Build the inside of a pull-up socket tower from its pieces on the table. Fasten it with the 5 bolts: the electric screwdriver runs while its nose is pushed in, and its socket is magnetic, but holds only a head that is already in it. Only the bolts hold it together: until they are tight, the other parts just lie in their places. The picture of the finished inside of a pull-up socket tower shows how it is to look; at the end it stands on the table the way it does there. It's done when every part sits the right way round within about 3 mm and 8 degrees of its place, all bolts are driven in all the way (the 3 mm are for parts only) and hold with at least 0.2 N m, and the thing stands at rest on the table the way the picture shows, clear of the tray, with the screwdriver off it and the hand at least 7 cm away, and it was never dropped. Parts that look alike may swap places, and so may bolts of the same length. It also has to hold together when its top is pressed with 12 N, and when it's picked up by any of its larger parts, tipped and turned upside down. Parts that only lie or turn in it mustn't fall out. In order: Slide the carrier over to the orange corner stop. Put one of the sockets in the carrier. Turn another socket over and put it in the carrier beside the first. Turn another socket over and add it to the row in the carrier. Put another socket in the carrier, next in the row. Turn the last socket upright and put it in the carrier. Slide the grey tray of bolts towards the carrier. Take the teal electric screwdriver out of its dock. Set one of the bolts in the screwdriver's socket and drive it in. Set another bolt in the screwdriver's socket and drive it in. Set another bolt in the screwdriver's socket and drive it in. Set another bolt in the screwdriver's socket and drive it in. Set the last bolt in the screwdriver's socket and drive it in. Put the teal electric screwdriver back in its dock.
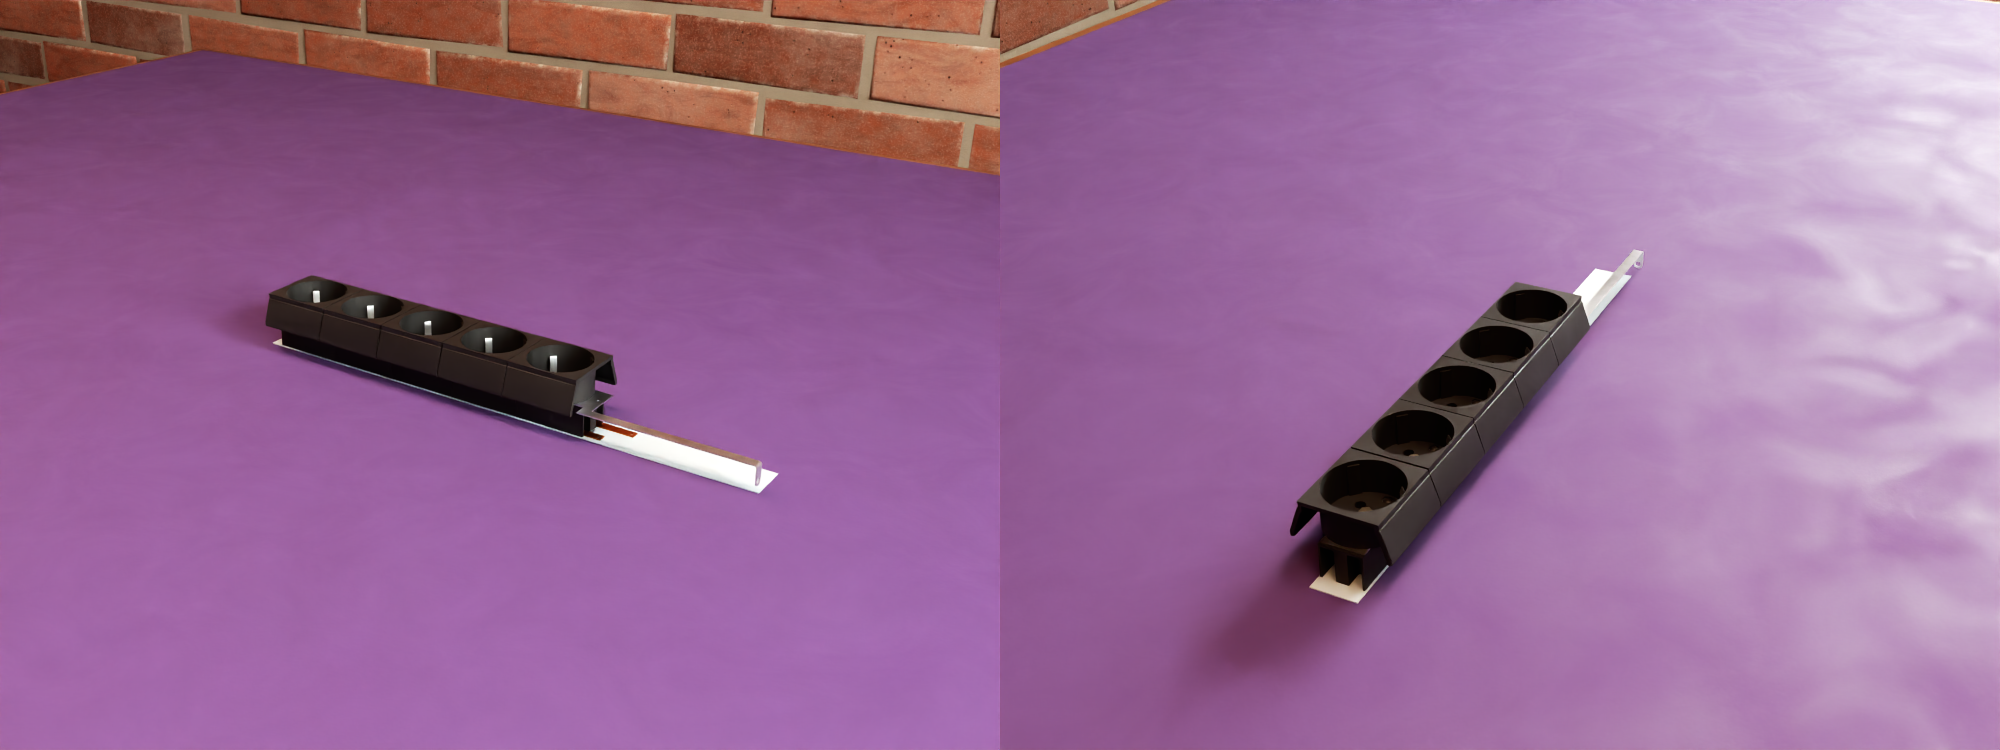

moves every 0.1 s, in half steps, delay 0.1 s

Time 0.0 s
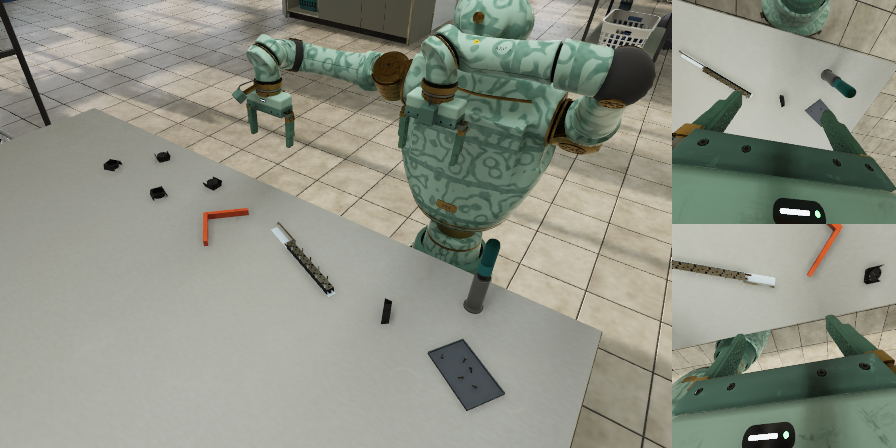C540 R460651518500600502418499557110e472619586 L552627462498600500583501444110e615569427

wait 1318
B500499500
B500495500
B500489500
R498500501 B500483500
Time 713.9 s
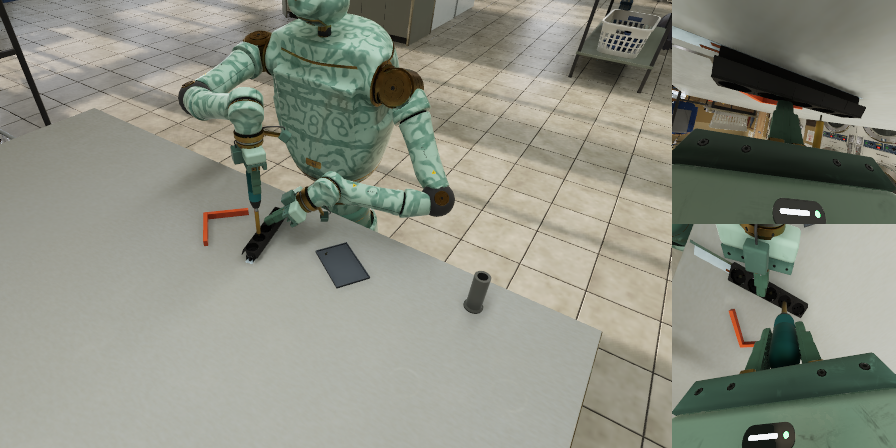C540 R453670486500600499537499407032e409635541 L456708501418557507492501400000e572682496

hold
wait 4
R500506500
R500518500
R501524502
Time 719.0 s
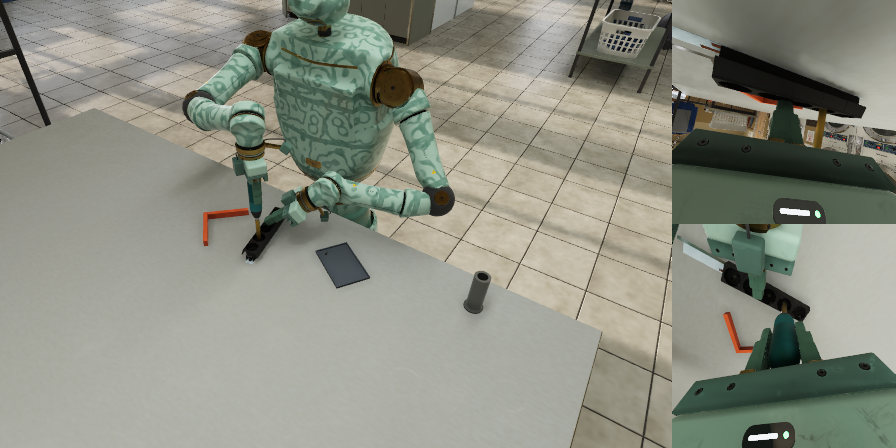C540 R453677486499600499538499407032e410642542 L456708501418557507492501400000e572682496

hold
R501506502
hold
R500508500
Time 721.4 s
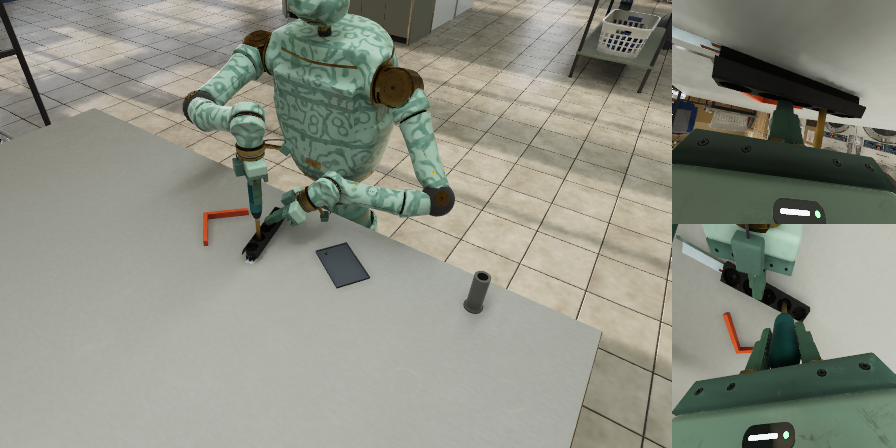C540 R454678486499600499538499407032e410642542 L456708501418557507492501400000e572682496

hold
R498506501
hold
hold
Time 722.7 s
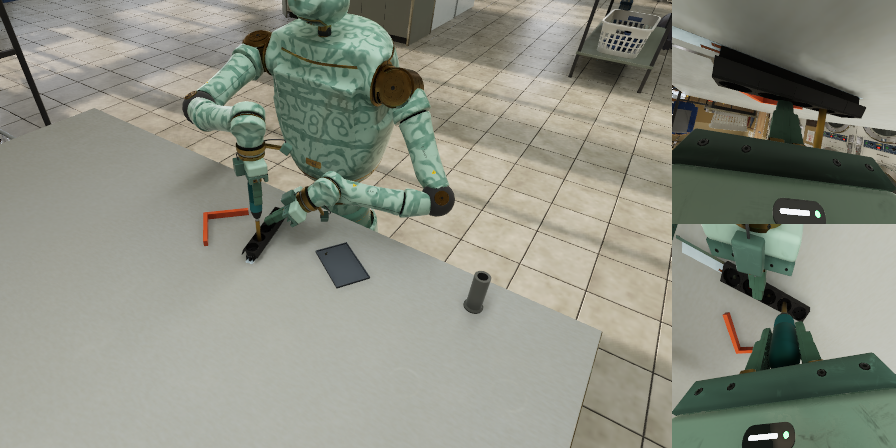C540 R454678486499600499538499407032e410642542 L456708501418557507492501400000e572682496

hold
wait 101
R500496500
R500492500
R501486502
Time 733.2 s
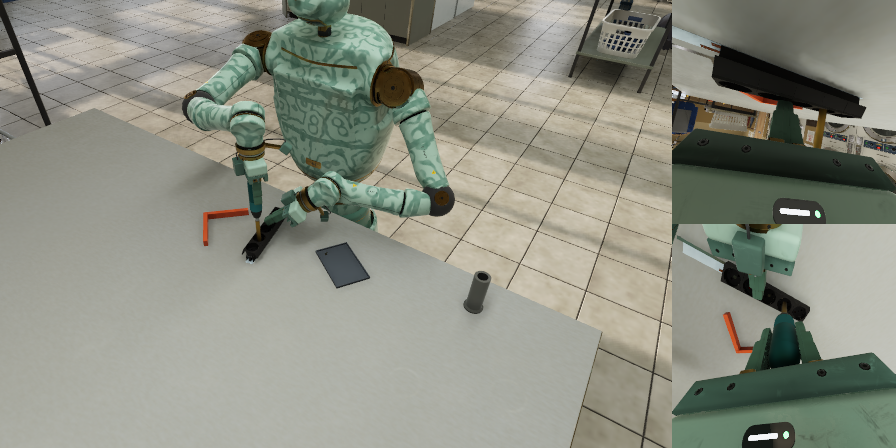C540 R454678486499600499537499407032e410642542 L456708501418557507492501400000e572682496

R501482502
R500478500
R499478498
R500464500
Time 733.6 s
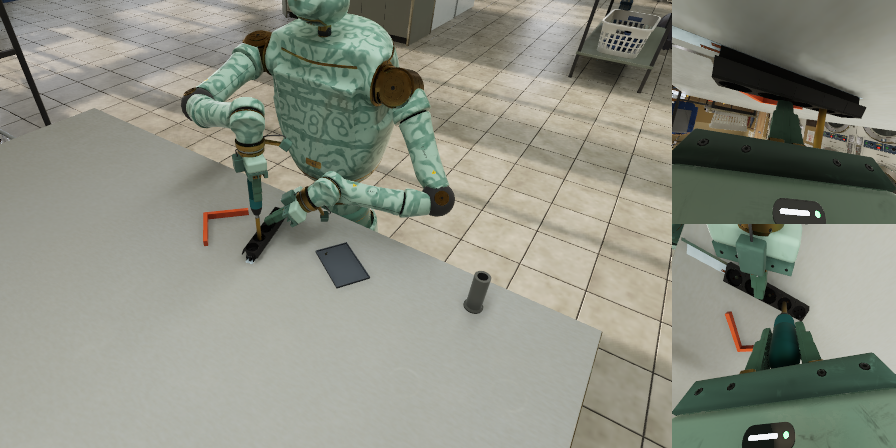C540 R454675486500600499537499407032e409639541 L456708501418557507492501400000e572682496

R500444500
R511428494 L504498499
R525422486 L509488498
R541430478 L523472490
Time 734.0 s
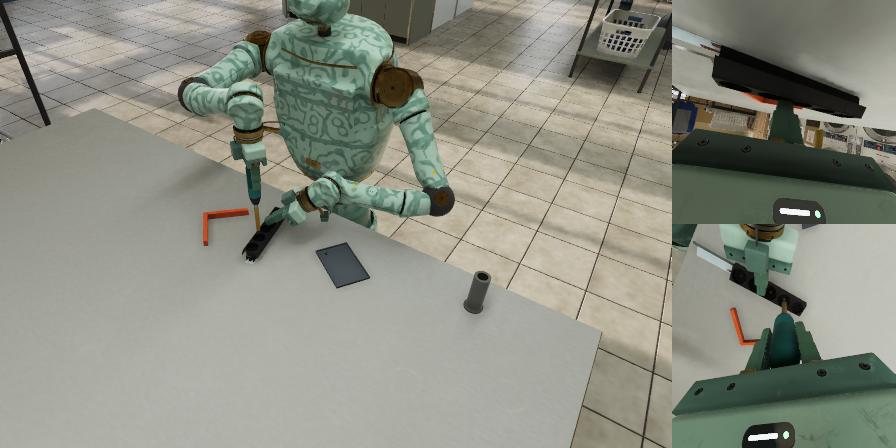C540 R454664486500600499537499407032e409630540 L456708501418557507492501400000e572681496

R553442474 L540458476
R549460475 L557454463491508495500
R532476483e540490486 L567460453476518486500
R515490491 L565478457462534477500
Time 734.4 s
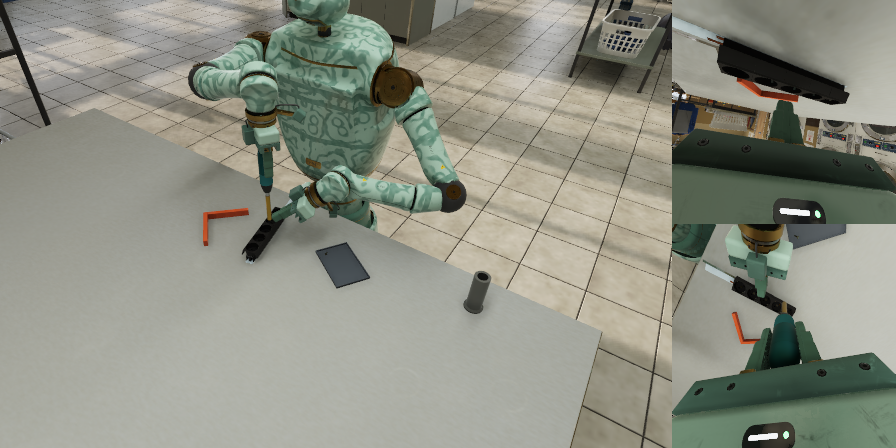C540 R464653481500600500537500407032e420619536 L464701496419559507491499400000e579673492

R506496498 L557500469450548468514
L550514479445556465513
L548518483445562462500
L548518483451568460500
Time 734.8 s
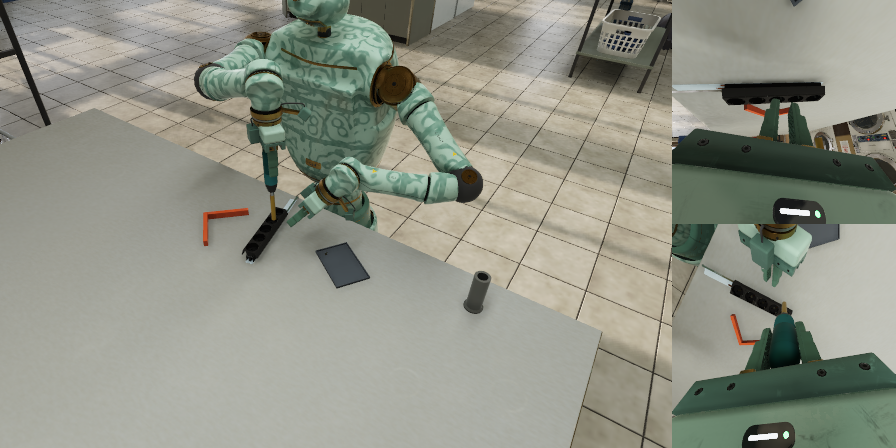C540 R466651479500600499538499407032e423619535 L476699489435576506459472413014e583660484

L546518482456570460500
L548516480462572461500
L550514479468576459500
L551514481472578458500
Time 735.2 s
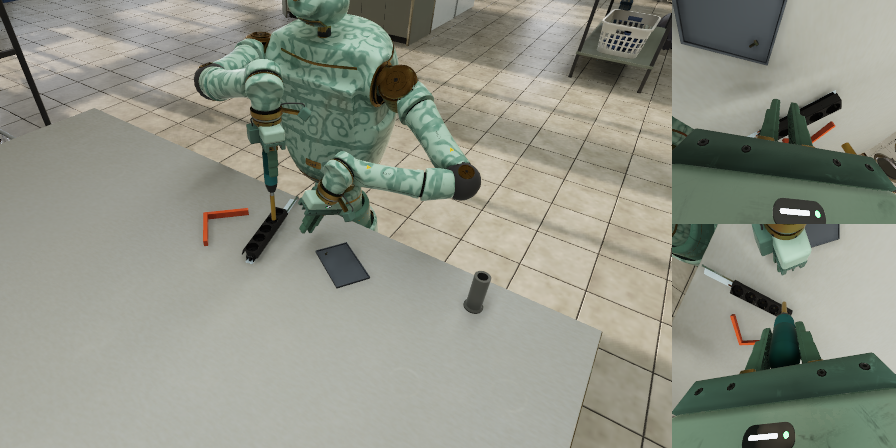C540 R466652479500600499537499407032e423619535 L485702485461592504417467455013e579655479

L549514482478580459500
L543522484485572461500
L536536487490560467500
L524540492496540478500
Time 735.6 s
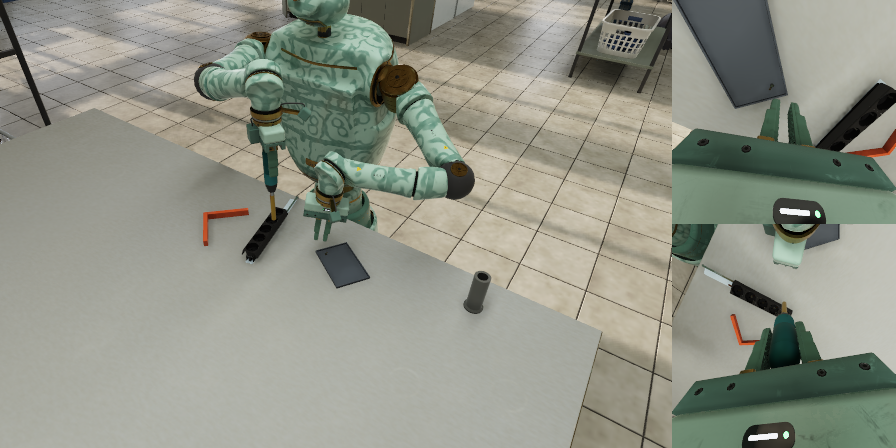C540 R466652479500600499537499407032e423619535 L495706481491600502401491510013e573652475

L513536497499518488500
L504522499
hold
hold
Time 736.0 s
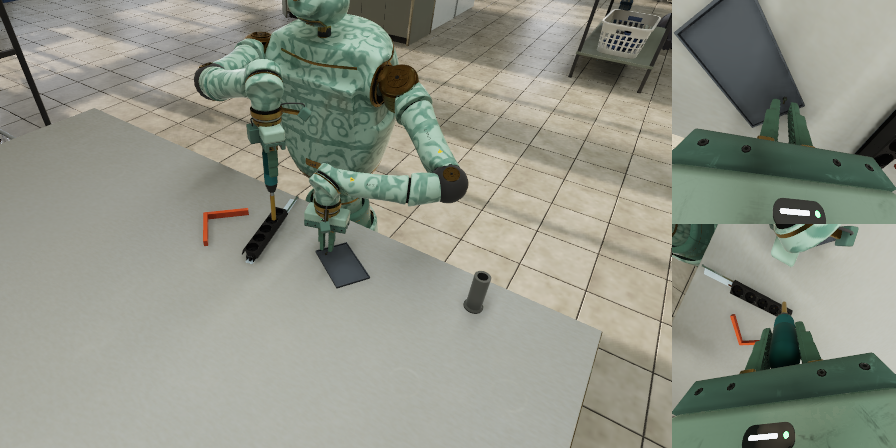C540 R466652479500600499537499407032e423619535 L498713480502600500404501528013e571655475

L500500503
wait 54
L500500500
L500506500
L501510502501502502500
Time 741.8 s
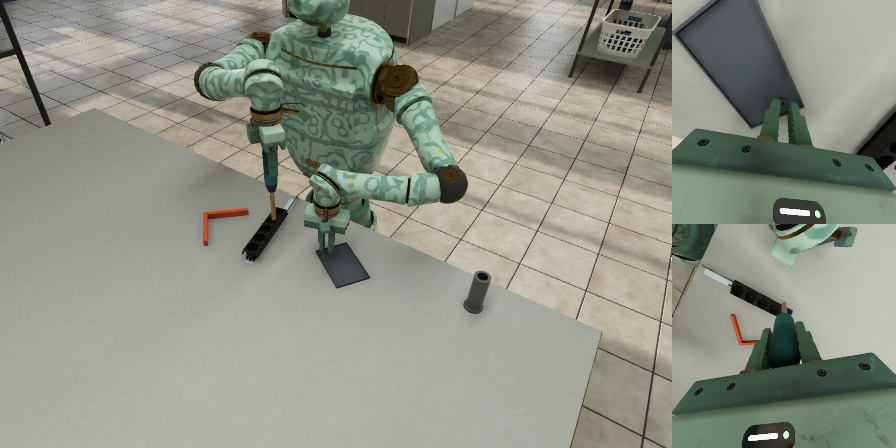C540 R466652479500600499537499407032e423619535 L498714480501600500404501527013e570655475

L501510502
L500508500
L500506500
L501504502
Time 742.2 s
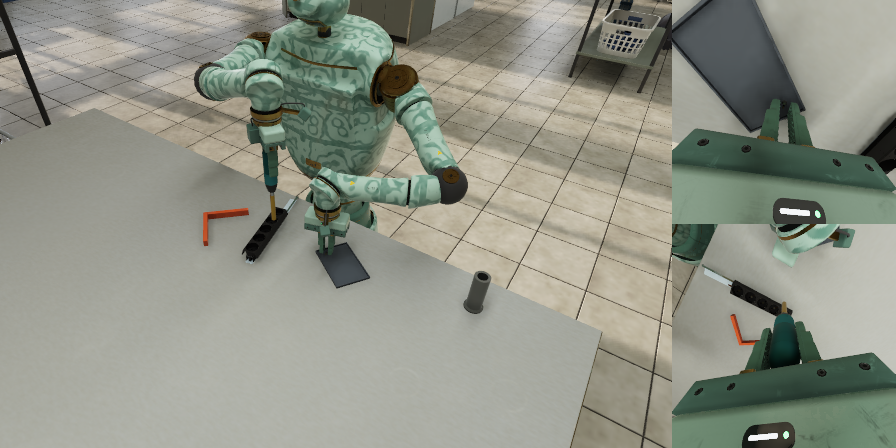C540 R466652479500600499537499407032e423619535 L498716479501600501404501528013e571656476

hold
hold
L501500502502500499494
hold
hold
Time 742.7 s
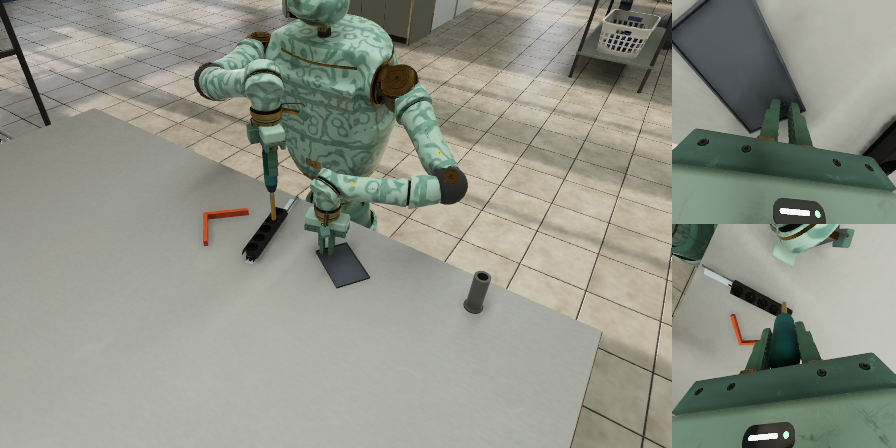C540 R466652479500600499537499407032e423619535 L498716480501600501404501528006e571656476

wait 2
L502500496
L503500490
L503500485
L503500485
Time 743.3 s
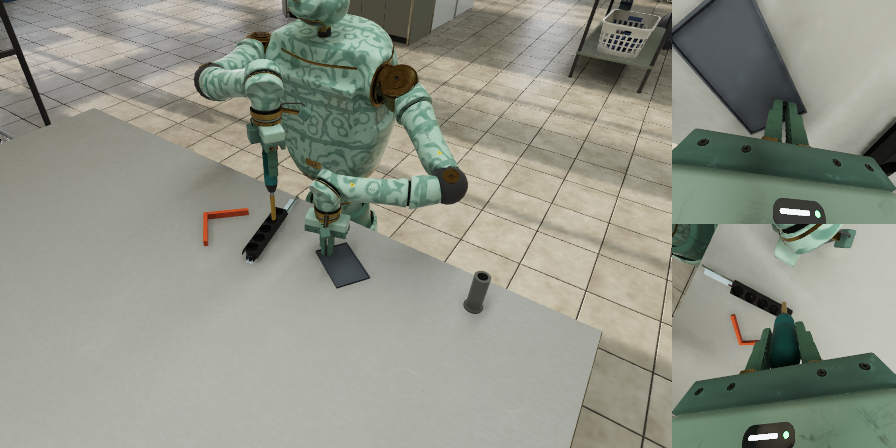C540 R466652479500600499537499407032e423619535 L498716479501600502404501528007e571656476

L503500490
L502498496498500501506
hold
hold
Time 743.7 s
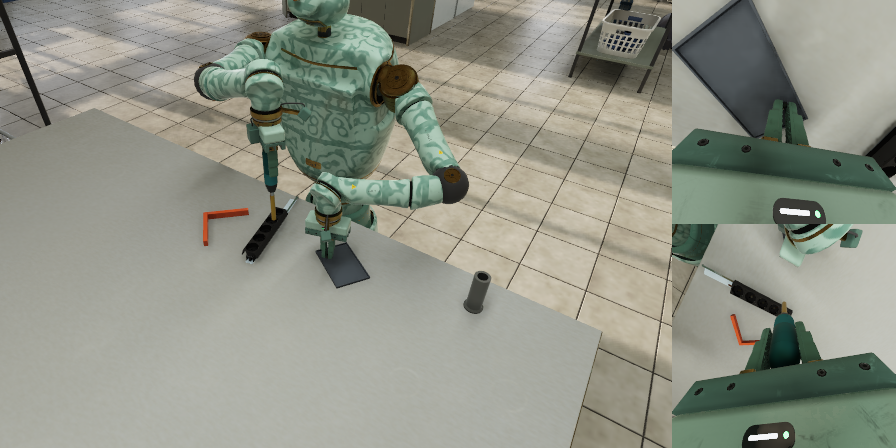C540 R466652479500600499537499407032e423619535 L499716476501600501404501528012e572656476

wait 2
L501500504
L503500508
L504500512
L504498512
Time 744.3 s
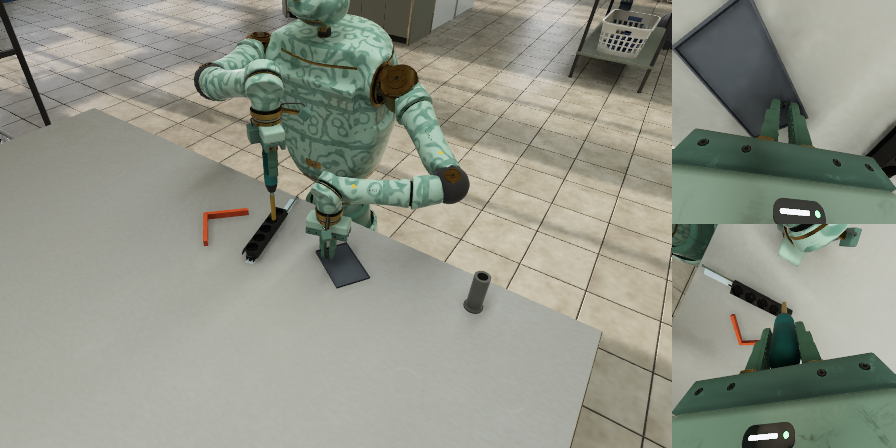C540 R466652479500600499537499407032e423619535 L499717477501600501404501528013e572656476

hold
hold
hold
hold
hold
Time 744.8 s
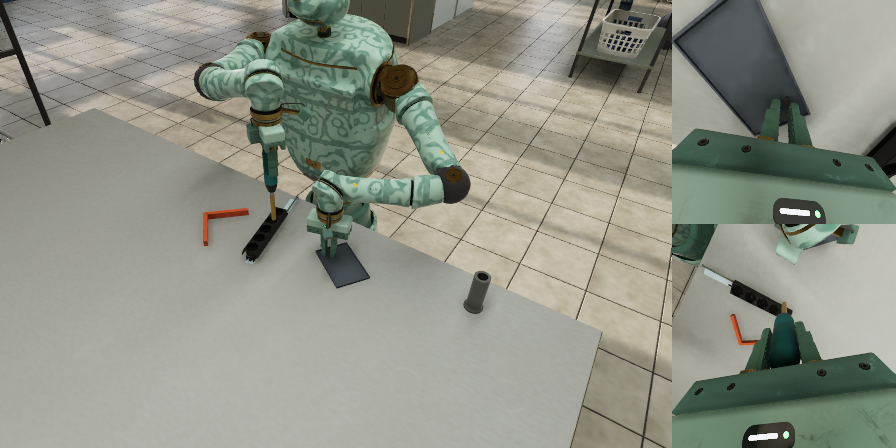C540 R466652479500600499537499407032e423619535 L499716478501600501404501528013e572656476

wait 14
L500500503
L498502501
L498504501
L500504500
hold
hold
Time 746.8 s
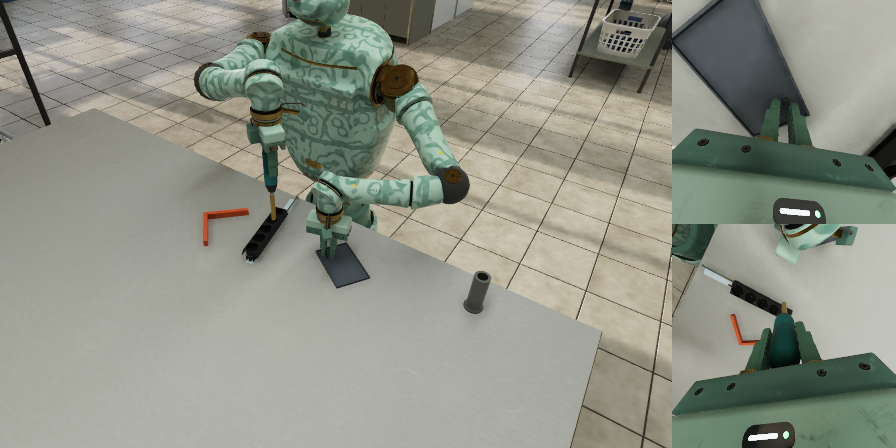C540 R466652479500600499537499407032e423619535 L499717478501600501404501528013e572656476

L501500502500500500487
hold
hold
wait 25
L500488500
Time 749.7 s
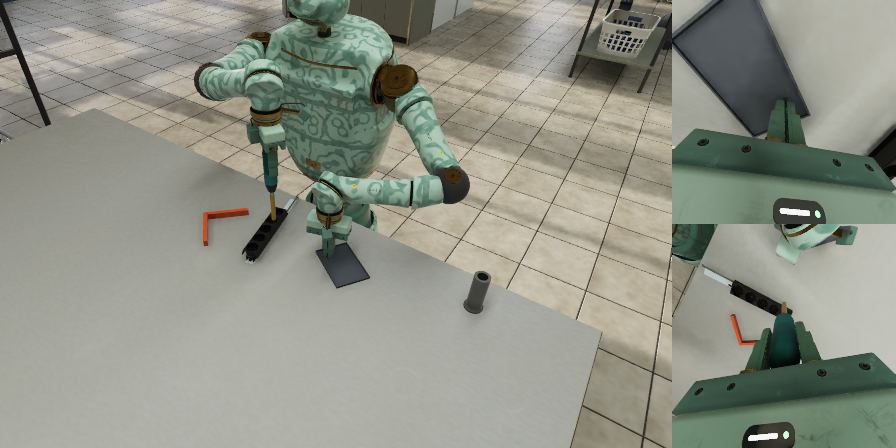C540 R466652479500600499537499407032e423619535 L499717478501600501404501528002e572656477

L498474501
L491448502496506508500
L484428502492514519500
L470440503481526535500
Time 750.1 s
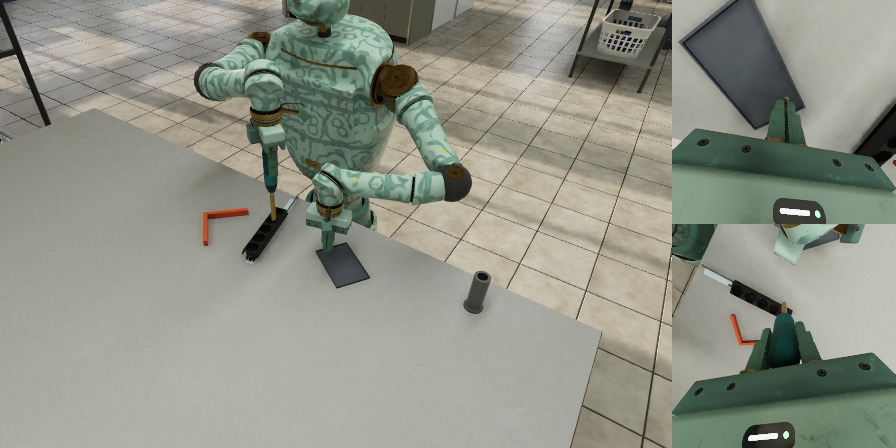C540 R466652479500600499537499407032e423619535 L498710478497600499405497531002e573654476

L458468505474536548500
L454488506468540553500
L452490507463540554500
L452490507458538553500
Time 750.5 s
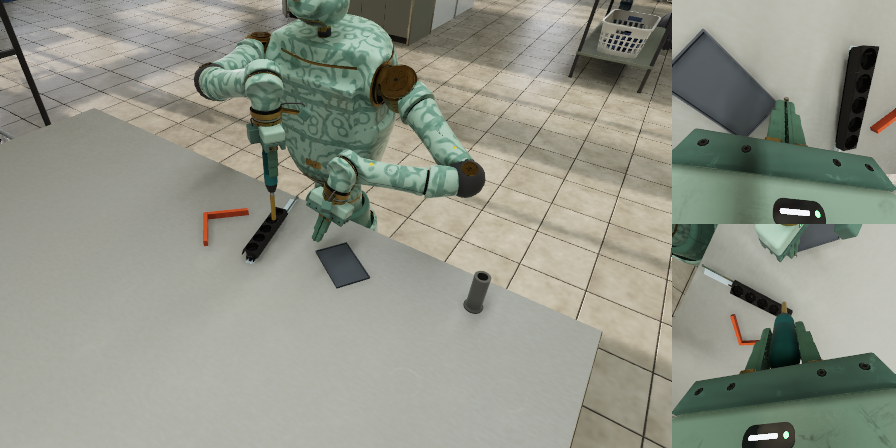C540 R466652479500600499537499407032e423619535 L490703479464592486420477556002e582654480

L452490507452536552500
L452490507448532551500
L455490510447530549500e528538549
L456488509444526549500
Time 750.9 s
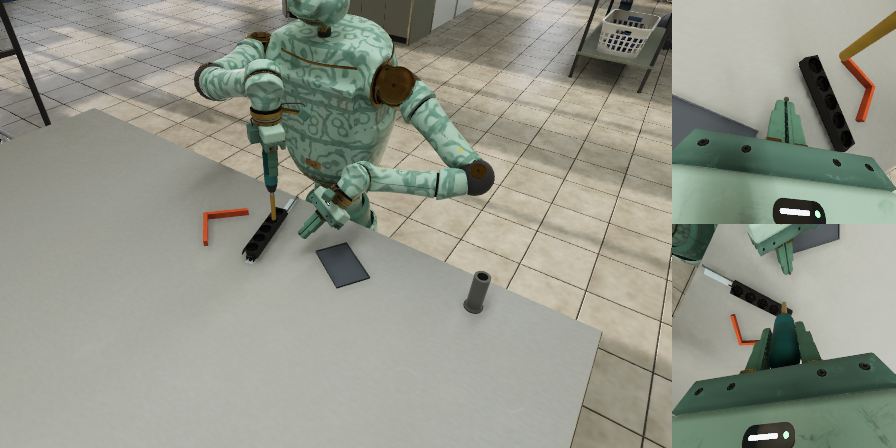C540 R466652479500600499537499407032e423619535 L480701481430565472446477581002e590658488

L457488510443522547500
L452488507453516537500
L448488498464508525500
L453490491478504514500
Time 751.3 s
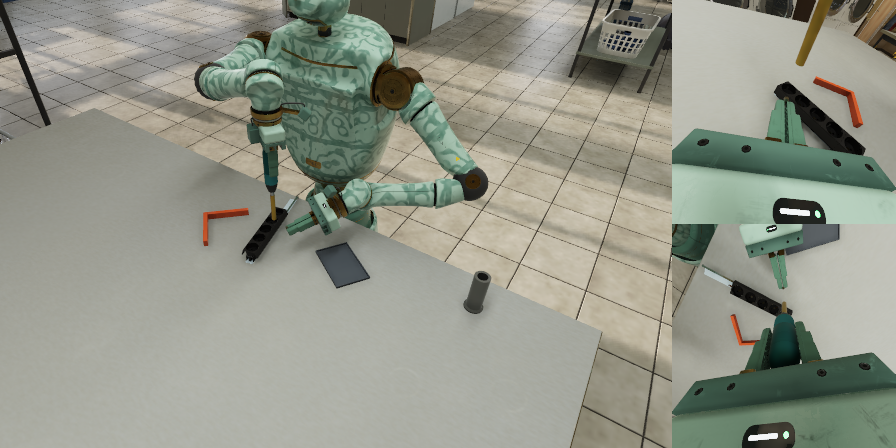C540 R466652479500600499537499407032e423619535 L471699482411531466463496593002e592669498

L463494491
L481496495
L493500498500500500500
hold
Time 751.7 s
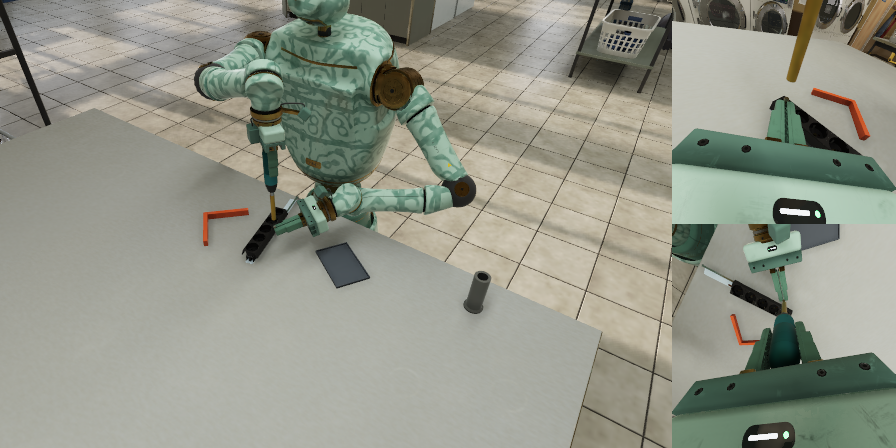C540 R466652479500600499537499407032e423619535 L464697480410525465464500593002e586676499

L501500502
hold
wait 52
R500506503
R500522503
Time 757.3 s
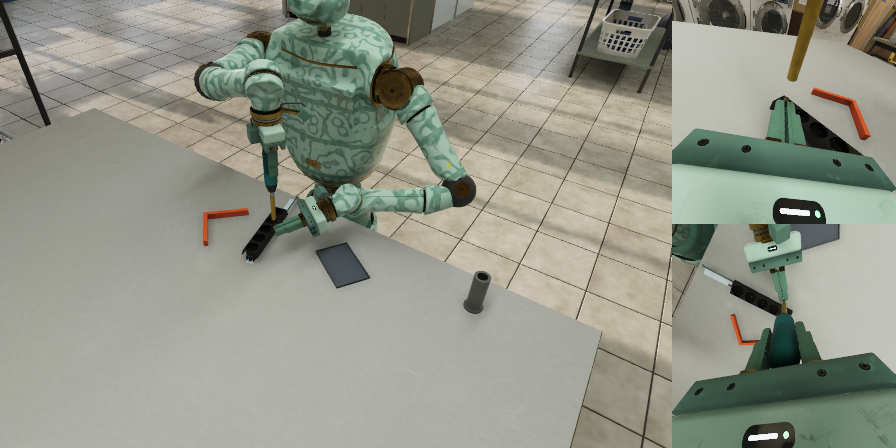C540 R466652479500600499537499407032e423619535 L464698480410525465464500593002e586676500

R500528503
R501522502
R501512502
R502506503 L501496502
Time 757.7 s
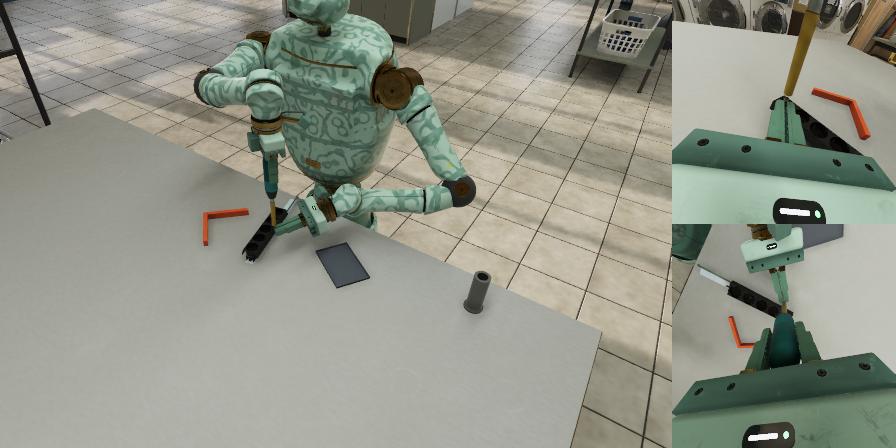C540 R466657479500600499537500407032e422623535 L464698480410525465464500593002e586676500

R501502502
hold
R500500500
hold
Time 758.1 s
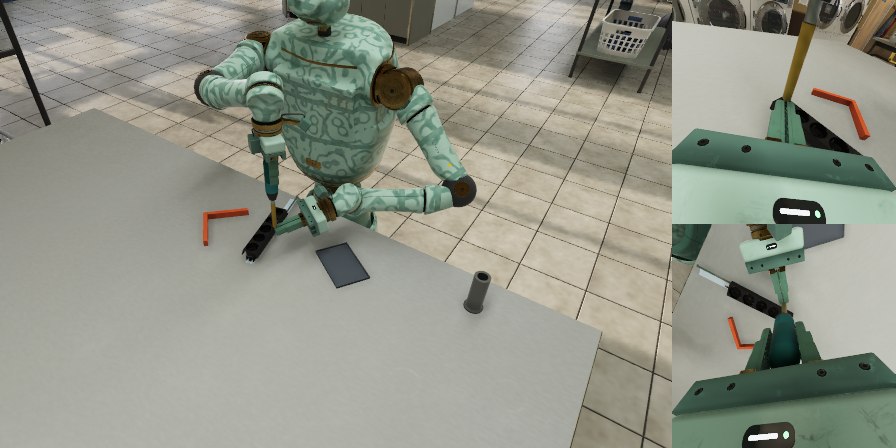C540 R466658479500600499537499407032e422624535 L465697480410525465464500593002e586676499

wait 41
R501500502
R501500502500502500500
R501500502500516500500
R501500502500532500500
R501502502499540498500
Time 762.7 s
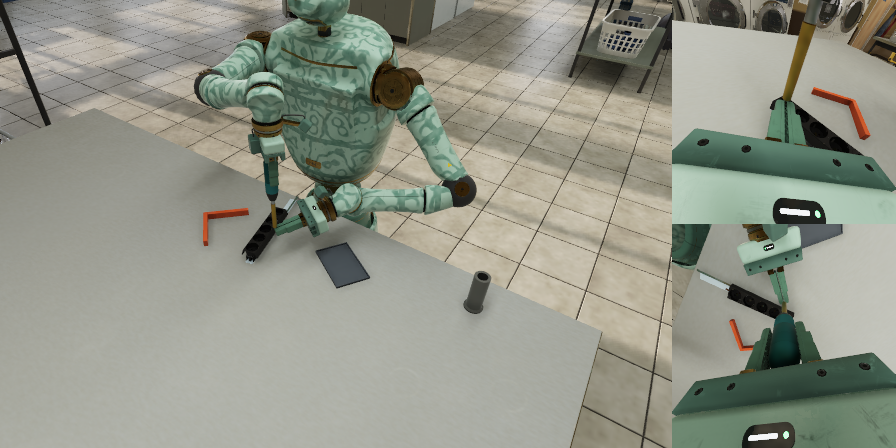C540 R466658479500600500530500405032e422624535 L465698480410525465464500593002e586676499

R501502502499540498500
R501500502500540500500
R501500502500540500500 L498496501
R501500502499540498500
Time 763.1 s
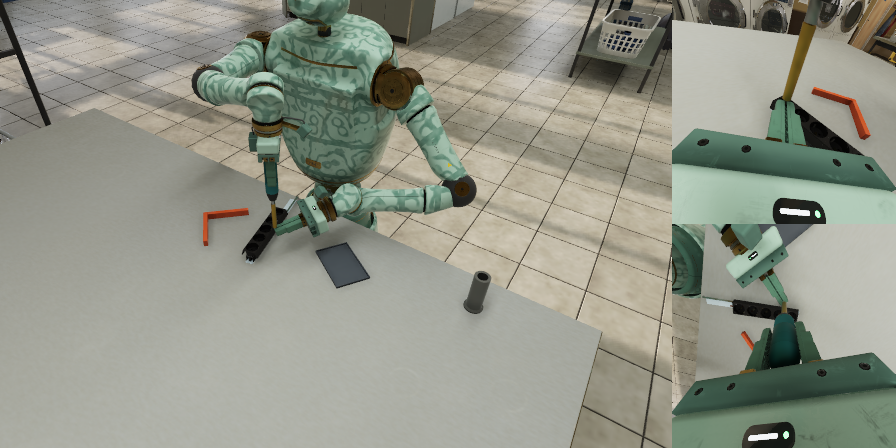C540 R466658479499600499502499400032e421621535 L465698480410525465464500593001e586676499

R500500503499540498500
R498498501499540498500
R500498500500540500500
R501500502500540500500
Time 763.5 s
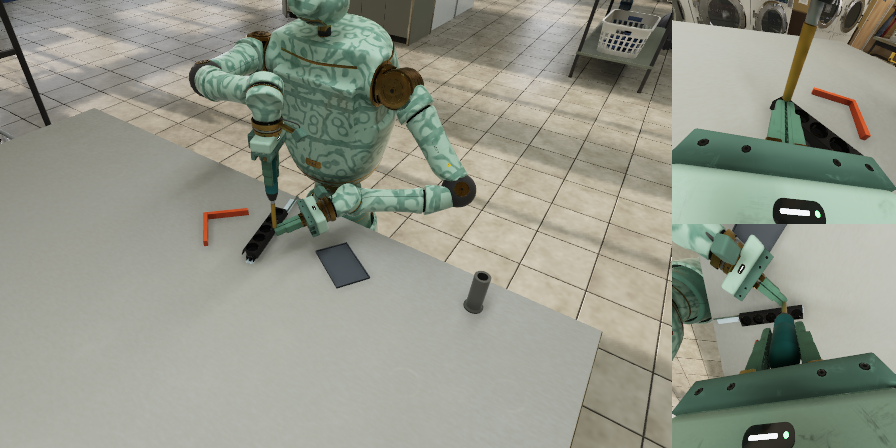C540 R465658479499600499472499404032e420618536 L464698480410525465464500593001e586676499

R501500502500540500500
R501500502499540498500e497496502
R501500502499540498500
R501500502500540500500
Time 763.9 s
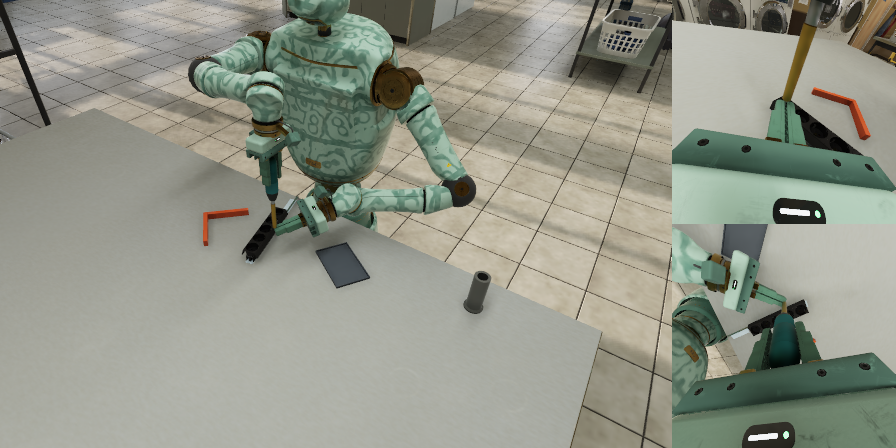C540 R465658479499600499445498416032e420616536 L464698480410525465464500593002e586676499

R501500502500538500500
R500498500500540500500
R501498502499540498500
R501498502499540498500
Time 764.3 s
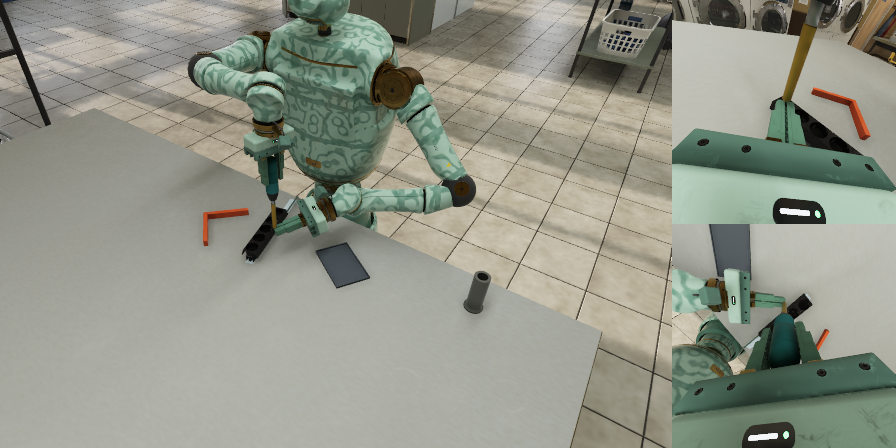C540 R465658479498600499424498436032e420613537 L464698480410525465464500593001e586676500

R501498502500538500500
R500498500500536500500
R498498501499528498500
R500498503499516498500
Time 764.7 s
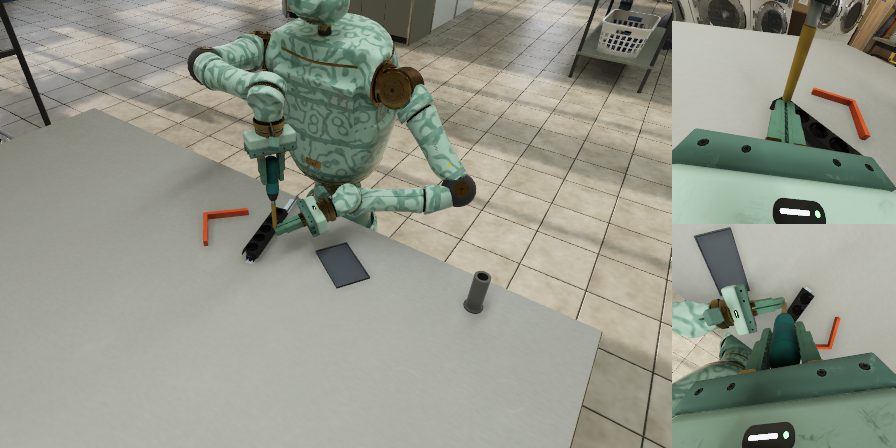C540 R464658479498600499409498458032e420610537 L464698480410525465464500593002e586676500

R500498503500506500500
hold
hold
hold
hold
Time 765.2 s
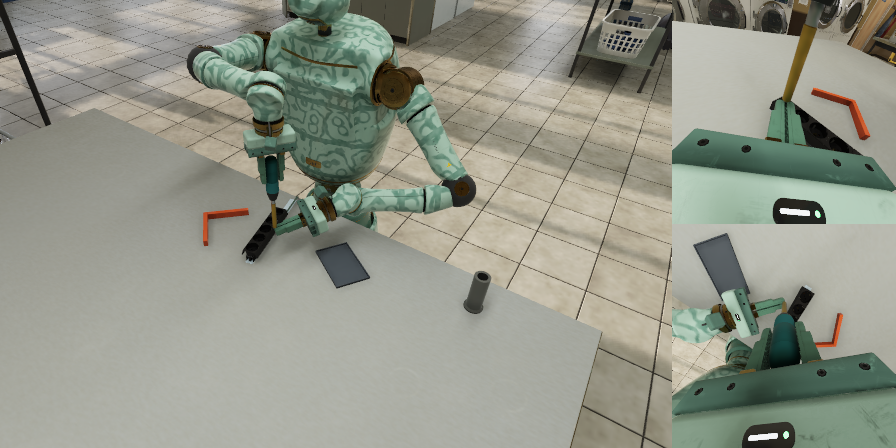C540 R464658479498600499407498463032e420609537 L464698480410525465464500593002e586676500

hold
hold
hold
R500496500
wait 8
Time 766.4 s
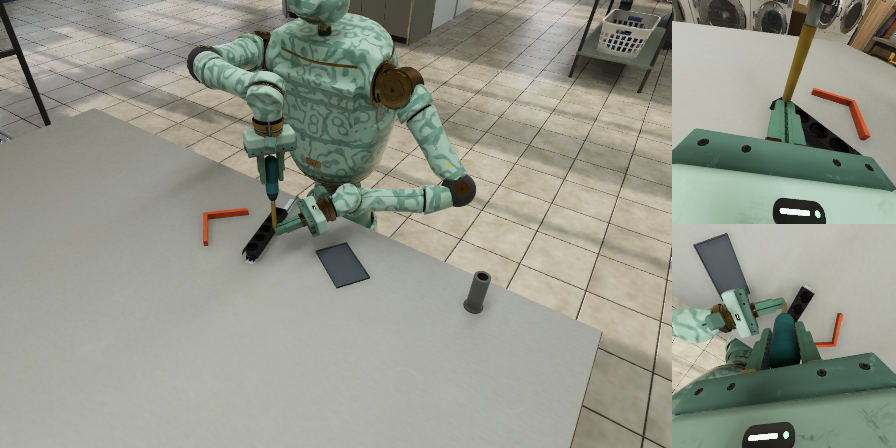C540 R464658479498600499407498462032e420609537 L464698480410525465464500593002e586676500

hold
hold
R500496503
R500494503
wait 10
R501494502
R500490500
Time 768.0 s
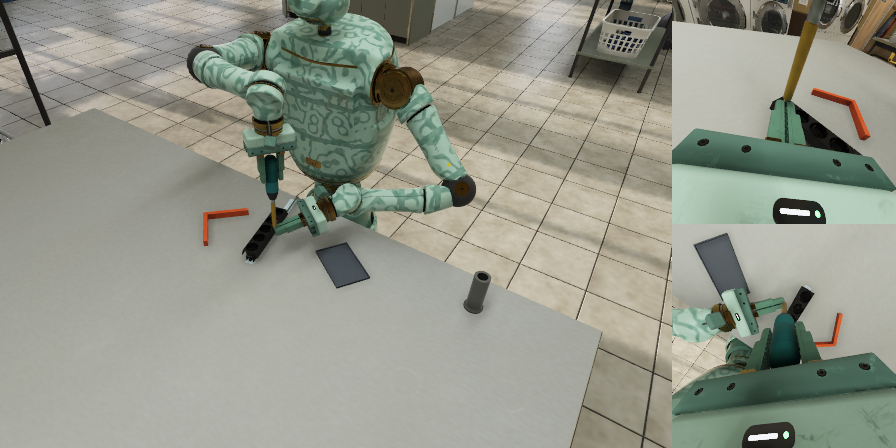C540 R464658479498600499407498462032e420609537 L464697480410525465464500593002e586676500

R500482500
R500474503
R500470503
R500474500
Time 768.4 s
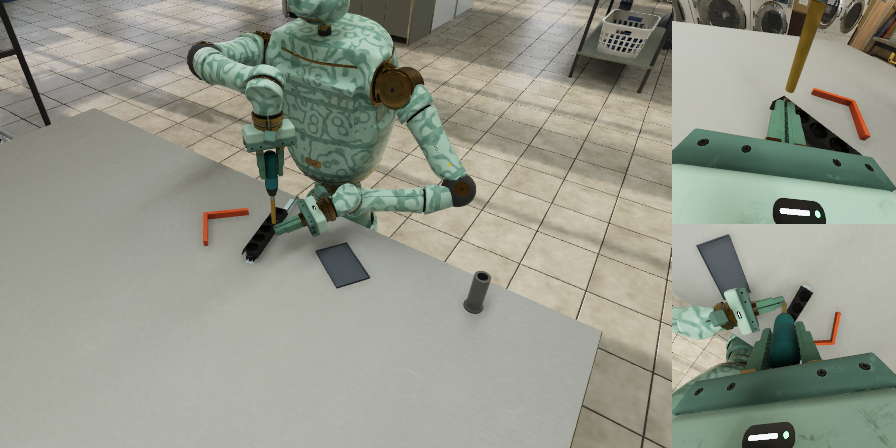C540 R464654479498600499407498462032e420607538 L464697480410525465464500593002e586676500

R500482500
hold
hold
hold
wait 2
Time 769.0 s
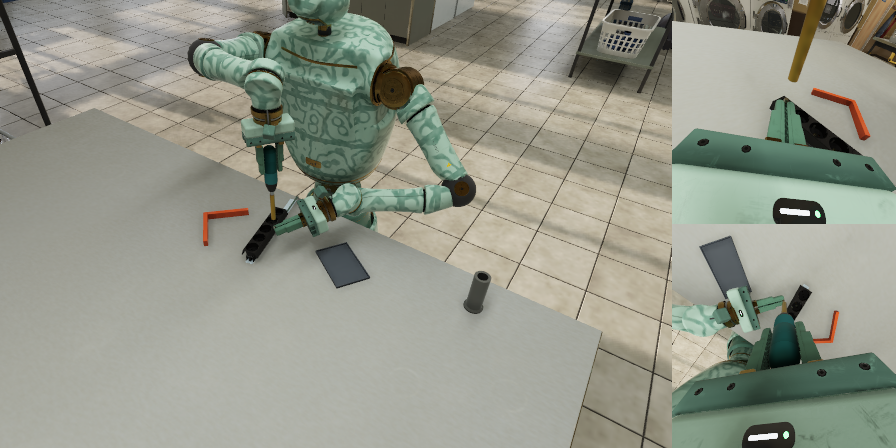C540 R464652479498600499407498462032e421605538 L464697480410525465464500593002e586676500

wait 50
R501500502
R501514502
R502528503
R501528502
R501518502
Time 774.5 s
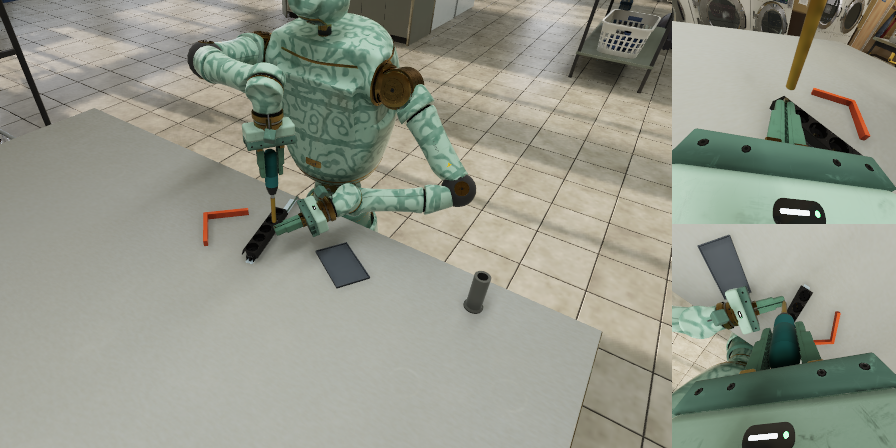C540 R464655479498600499407498462032e420607538 L464698480410525465464500593002e586676500

R501508502
R498502501
R498500501
R501500502
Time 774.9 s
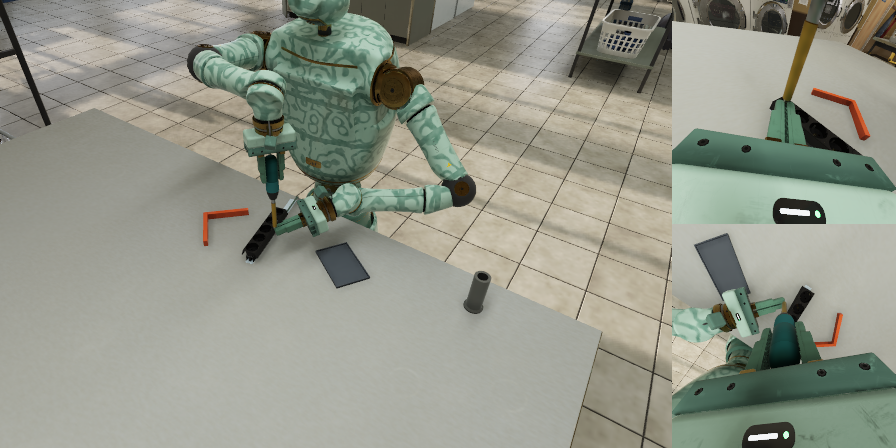C540 R464658479498600499407498463032e420609537 L464697480410525465464500593002e586676500

R501500502
hold
hold
hold
